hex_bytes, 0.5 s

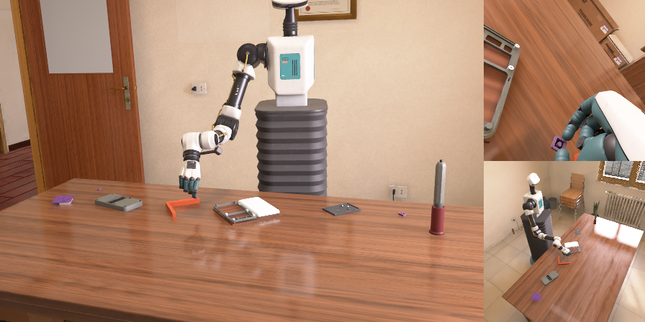R -199 596 1792, -9 99 -11, 8 -10 -99, 4, tips 17 32 107, 18 59 108, 7 43 69, -10 41 61, -21 40 55. Base. Camera 653, -1 25 97, 100 4 0

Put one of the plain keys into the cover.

7FD7FD800800800800FBF800800800800800800800800800800800800800800800766802B54
